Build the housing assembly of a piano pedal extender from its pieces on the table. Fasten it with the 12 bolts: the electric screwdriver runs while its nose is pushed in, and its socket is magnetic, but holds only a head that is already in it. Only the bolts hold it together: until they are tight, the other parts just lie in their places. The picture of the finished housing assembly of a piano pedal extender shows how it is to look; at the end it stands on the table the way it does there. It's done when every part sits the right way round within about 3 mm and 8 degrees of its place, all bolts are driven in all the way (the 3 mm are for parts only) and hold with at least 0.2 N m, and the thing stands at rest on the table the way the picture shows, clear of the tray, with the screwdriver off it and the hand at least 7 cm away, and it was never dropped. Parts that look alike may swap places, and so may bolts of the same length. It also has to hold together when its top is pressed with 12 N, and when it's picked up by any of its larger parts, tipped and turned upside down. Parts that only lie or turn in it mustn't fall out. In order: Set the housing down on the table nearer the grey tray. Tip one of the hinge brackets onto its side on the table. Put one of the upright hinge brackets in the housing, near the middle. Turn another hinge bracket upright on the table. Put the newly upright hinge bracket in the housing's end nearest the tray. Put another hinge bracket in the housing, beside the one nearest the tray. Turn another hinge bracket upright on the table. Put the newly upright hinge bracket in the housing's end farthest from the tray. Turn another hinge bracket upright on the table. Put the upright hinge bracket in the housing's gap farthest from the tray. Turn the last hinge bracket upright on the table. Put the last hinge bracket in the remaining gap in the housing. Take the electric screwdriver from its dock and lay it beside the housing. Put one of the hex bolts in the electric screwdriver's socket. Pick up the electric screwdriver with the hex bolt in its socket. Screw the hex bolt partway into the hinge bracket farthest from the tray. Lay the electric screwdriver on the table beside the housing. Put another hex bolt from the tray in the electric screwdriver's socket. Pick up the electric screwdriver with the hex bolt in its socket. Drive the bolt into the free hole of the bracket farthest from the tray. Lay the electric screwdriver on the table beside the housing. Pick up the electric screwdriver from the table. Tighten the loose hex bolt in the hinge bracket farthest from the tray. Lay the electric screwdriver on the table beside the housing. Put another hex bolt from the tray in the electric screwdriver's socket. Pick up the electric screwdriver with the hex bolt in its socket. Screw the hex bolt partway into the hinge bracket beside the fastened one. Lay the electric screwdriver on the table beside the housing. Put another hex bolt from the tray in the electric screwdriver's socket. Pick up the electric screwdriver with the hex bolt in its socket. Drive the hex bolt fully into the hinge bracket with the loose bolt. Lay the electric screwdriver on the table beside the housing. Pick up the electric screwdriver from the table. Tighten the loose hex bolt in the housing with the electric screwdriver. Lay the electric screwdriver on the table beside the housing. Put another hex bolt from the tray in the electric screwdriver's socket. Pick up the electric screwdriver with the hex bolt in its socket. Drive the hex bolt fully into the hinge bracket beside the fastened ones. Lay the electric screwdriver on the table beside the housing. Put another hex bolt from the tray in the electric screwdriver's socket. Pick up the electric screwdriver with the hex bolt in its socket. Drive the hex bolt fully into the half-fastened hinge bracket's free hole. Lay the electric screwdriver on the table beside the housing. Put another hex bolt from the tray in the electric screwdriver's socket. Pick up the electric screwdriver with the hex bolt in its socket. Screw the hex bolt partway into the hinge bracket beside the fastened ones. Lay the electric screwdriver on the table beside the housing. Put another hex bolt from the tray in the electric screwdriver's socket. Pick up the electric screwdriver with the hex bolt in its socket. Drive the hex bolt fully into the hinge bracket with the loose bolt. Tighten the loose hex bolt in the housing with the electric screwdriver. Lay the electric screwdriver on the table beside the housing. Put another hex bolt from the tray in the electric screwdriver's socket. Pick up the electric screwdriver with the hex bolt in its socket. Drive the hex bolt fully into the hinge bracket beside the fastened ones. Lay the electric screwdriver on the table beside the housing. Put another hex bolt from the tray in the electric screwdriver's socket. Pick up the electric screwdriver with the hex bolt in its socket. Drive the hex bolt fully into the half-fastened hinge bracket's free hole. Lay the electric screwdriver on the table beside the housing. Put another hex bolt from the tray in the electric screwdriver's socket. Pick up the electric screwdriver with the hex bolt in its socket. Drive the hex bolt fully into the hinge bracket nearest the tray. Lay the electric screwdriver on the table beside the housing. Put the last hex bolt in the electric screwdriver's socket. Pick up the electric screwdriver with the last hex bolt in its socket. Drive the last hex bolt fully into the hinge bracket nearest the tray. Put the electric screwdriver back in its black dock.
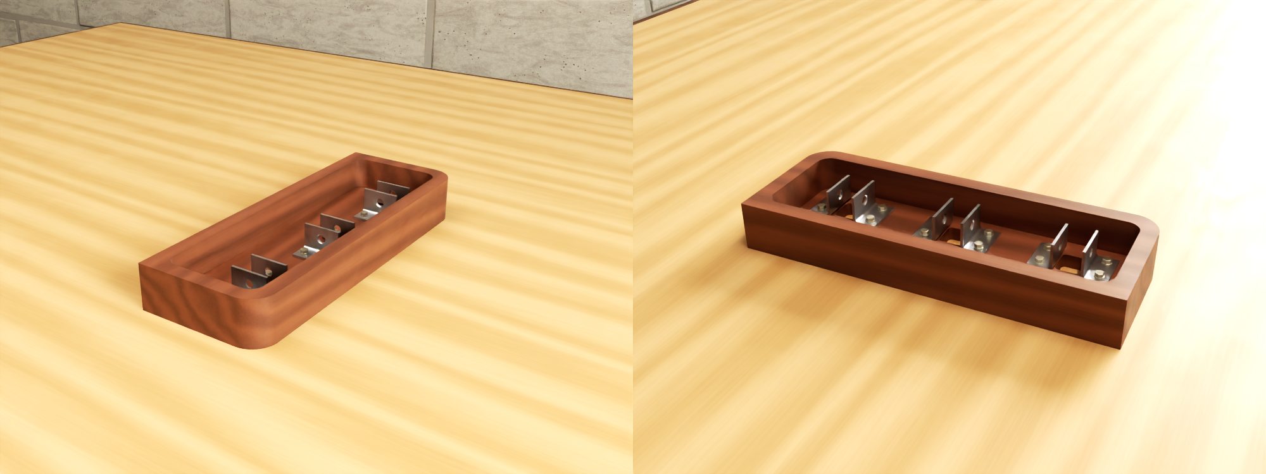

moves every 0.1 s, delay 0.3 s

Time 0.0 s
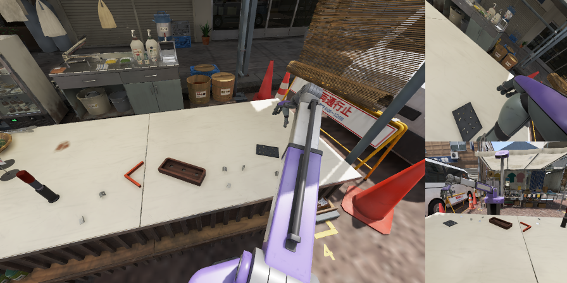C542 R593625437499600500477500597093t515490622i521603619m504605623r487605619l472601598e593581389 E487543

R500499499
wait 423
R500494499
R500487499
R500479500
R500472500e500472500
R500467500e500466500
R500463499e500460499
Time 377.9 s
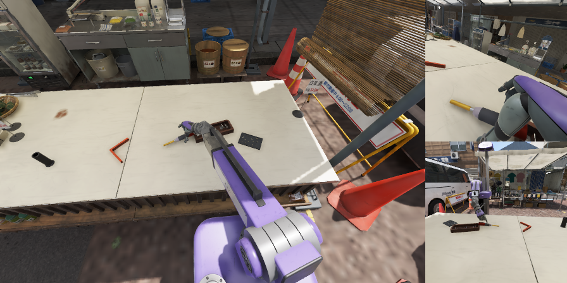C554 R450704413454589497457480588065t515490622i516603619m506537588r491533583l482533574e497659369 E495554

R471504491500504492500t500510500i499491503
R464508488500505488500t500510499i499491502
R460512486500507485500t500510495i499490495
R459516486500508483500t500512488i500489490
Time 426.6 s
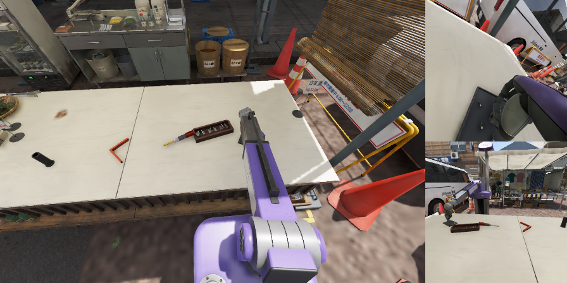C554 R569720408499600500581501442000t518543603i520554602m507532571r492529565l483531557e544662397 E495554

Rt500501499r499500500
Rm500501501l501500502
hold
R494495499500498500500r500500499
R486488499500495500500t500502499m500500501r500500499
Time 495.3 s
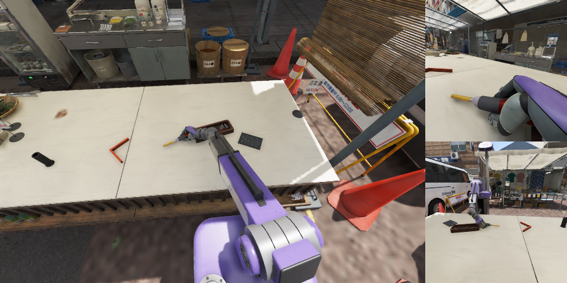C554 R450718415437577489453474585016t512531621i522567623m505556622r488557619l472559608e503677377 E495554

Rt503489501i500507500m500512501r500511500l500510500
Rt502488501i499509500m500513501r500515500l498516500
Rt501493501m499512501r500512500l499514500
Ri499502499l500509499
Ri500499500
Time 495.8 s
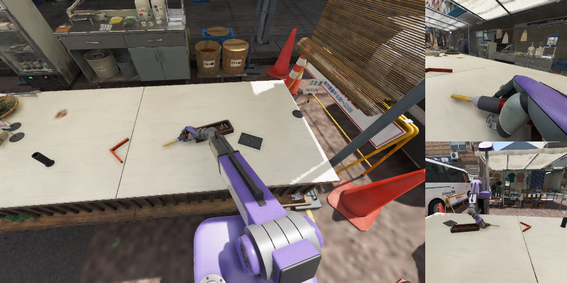C554 R450717415437577489453474585029t514524621i522572623m505565623r488565619l473565608e503677377 E495554

Rt500501500m500502500
Rr500501500l500501500
R501498500t500497500i500503500m500504500r500504500l500504499
Rt500493500i500507500m500507500r500507500l500507498
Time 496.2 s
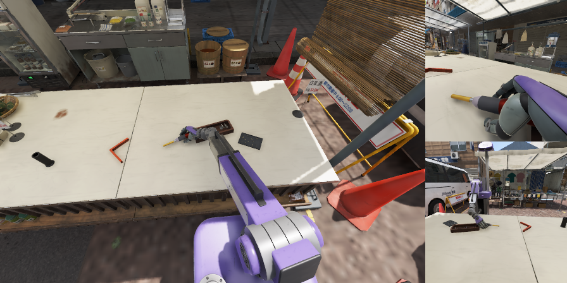C554 R450717415437577489453474585041t515519622i521575623m504574623r488575619l472577607e503677377 E495554

hold
hold
hold
hold
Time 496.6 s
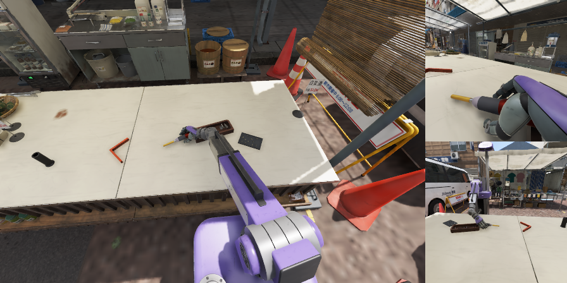C554 R450717415437577489453474585049t515516622i521579623m504579623r488580619l472581606e503677377 E495554

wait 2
R501497499
R502492498
R503485496
R505477494
R505470494
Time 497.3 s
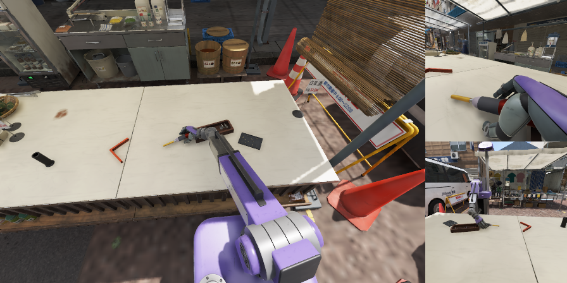C554 R450717415437577489453474585054t515513622i521582623m504582623r488582619l472584606e503677377 E495554

R503465496500500500500
R501470498
R501482499
hold
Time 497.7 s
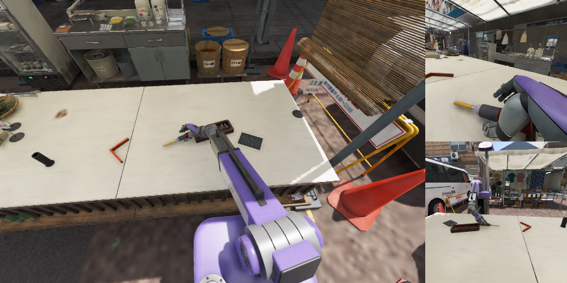C554 R451708413437577489453474585054t515513622i521582623m504582623r488582619l472584606e504671375 E495554

hold
hold
hold
hold
hold
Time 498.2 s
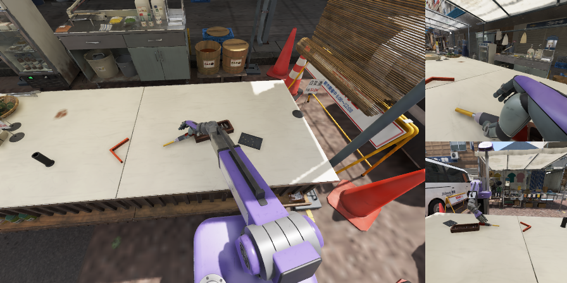C554 R451702413437577489453474585054t515513622i521582623m504582623r488582619l472584606e505664374 E495554

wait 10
Rt500496500i499505499m500494498r500498500
Rt500489501i497512498m500482492r500486497l501492501
Rt500482500i495518496m501463477r501467485l504470497
Rt500481500i495517496m502463470r502458470l507456482
Ri497511497m502474473r503464463l508459467
Rm501489484l505477470
Rm501496492l502493484
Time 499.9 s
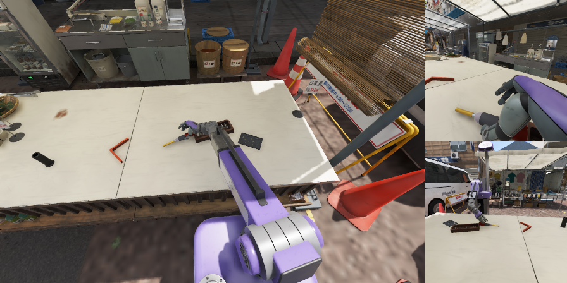C554 R451702413437577489453474585060t515503623i518593622m504563615r488567616l473574607e505664374 E495554

Rr501499496l502499493
Rr500499498l502499496
hold
Rt500501500i500499501l502499497
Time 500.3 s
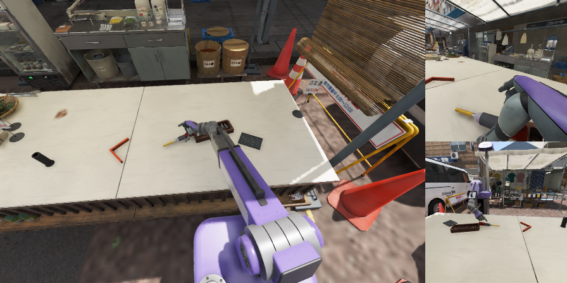C554 R451702413437577489453474585065t515491622i516604618m506537588r491532580l480533576e505664374 E495554

R507495499500504499500t500504499i500496501
R516490498500509498500t501508499i500493502
R529488497499516496500t500510500i499491503
R540488496498522494500t500510500i500492502
R548490496497529493500t500510495i500492500
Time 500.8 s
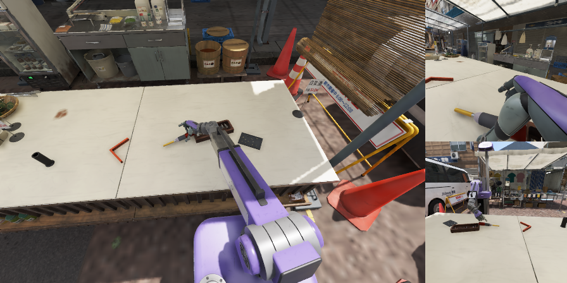C554 R453702413437577490456475586061t515493622i516601619m506536587r491531578l481532571e505664373 E495554

R552491496496533492500t500511489i500491493
R547493495496533492500t500509488i500490488
R541495495496531493500t501509489i501490485
R536496495496529494500t501509492i501490489
